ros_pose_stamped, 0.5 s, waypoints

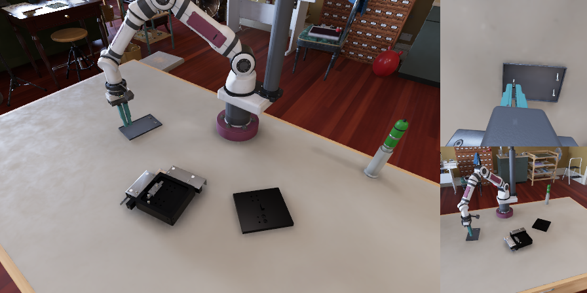R 281 -327 44, 2 3 -100, -98 21 -1, 6. Camera 693 424 652, -59 -43 -68, -60 80 1
pose: {position: {x: 0.2814, y: -0.3267, z: 0.0445}, orientation: {x: -0.627, y: 0.779, z: 0.008, w: 0.018}}
gripper: {position: 0.0059}

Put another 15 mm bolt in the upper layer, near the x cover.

pose: {position: {x: 0.3116, y: -0.2121, z: 0.0681}, orientation: {x: -0.566, y: 0.771, z: 0.134, w: 0.260}}
gripper: {position: 0.0000}
